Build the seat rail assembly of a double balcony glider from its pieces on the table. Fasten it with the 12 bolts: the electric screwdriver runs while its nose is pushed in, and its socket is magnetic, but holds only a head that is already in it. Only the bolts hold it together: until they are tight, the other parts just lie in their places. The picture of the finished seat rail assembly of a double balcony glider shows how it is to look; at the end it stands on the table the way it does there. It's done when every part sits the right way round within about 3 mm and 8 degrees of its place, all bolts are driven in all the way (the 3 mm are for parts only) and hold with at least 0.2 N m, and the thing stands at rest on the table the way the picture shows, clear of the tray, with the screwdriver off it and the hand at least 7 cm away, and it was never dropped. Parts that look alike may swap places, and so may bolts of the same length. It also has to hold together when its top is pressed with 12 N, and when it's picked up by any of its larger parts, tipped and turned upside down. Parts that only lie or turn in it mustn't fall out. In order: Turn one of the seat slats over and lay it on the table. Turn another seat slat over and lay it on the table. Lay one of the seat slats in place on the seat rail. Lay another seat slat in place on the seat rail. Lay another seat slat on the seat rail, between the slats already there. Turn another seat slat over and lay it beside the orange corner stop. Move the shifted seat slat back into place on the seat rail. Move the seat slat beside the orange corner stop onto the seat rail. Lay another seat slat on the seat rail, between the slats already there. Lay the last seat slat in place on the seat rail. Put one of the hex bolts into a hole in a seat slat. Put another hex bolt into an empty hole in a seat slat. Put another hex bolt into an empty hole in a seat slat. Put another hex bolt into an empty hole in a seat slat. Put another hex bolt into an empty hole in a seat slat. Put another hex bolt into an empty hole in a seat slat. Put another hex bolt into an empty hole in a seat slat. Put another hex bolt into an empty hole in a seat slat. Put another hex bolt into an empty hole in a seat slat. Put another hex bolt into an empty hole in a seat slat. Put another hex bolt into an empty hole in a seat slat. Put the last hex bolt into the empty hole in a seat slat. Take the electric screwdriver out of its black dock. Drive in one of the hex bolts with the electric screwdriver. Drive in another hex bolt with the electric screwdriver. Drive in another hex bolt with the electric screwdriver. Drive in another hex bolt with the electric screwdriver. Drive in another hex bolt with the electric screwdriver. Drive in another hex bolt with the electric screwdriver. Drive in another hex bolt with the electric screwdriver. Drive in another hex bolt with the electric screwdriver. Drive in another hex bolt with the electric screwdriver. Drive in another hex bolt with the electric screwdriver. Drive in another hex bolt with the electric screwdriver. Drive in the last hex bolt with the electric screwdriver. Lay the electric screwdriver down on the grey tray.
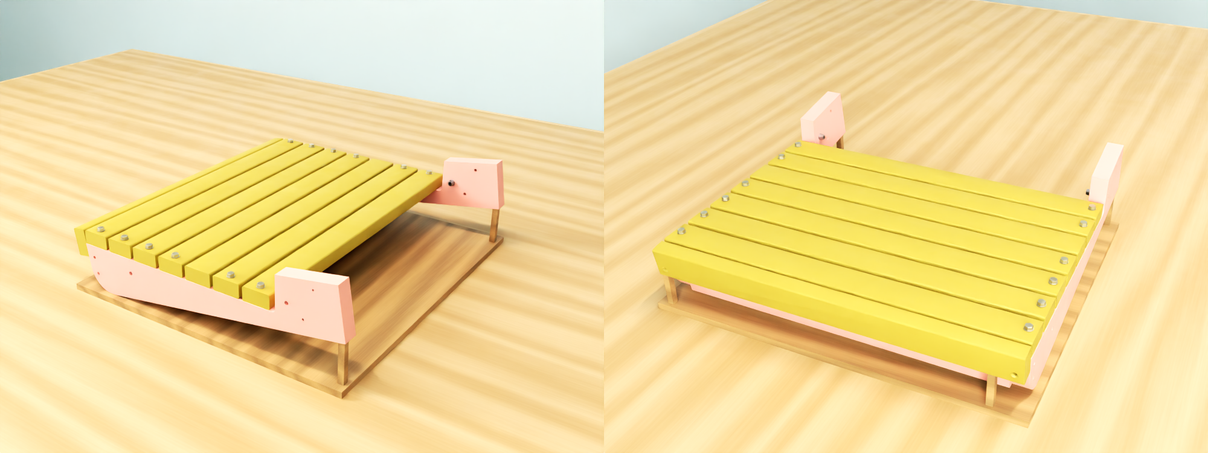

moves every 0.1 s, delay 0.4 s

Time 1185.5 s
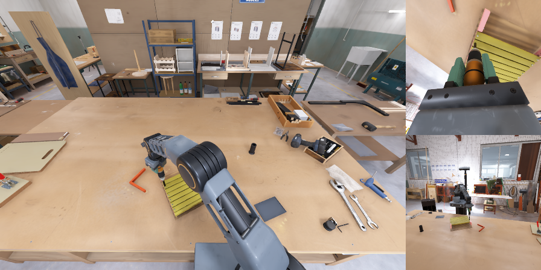C540 R445659369486599509551500586035e503575307

hold
hold
hold
R500503500
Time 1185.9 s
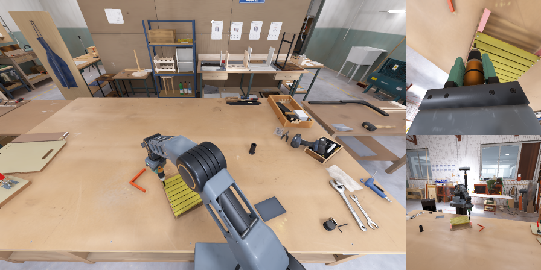C540 R445659369487599509551499586035e503575308

R500504500
hold
hold
hold
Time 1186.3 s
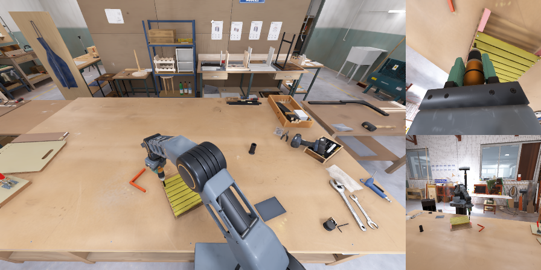C540 R445660369487599508551500586035e503575308

hold
hold
hold
R500504500
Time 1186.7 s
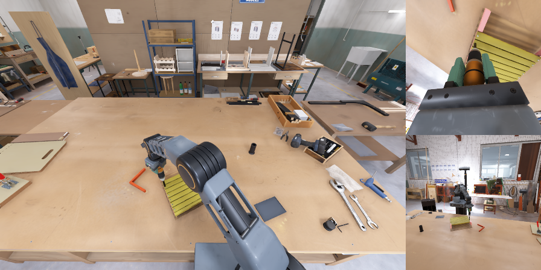C540 R445660369487599508551500586035e503575308

hold
hold
hold
hold
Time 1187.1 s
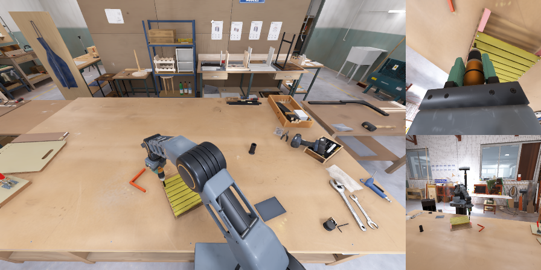C540 R445660369487599508551500586035e503575308

R501504500
hold
hold
hold
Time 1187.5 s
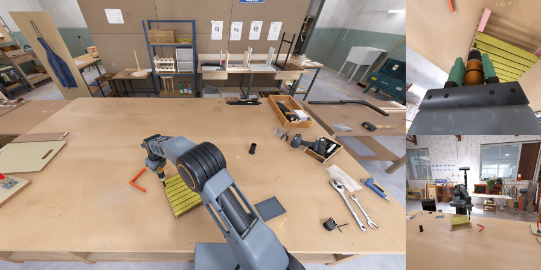C540 R445660369487599509551499586035e502575308

hold
R500504500
hold
hold
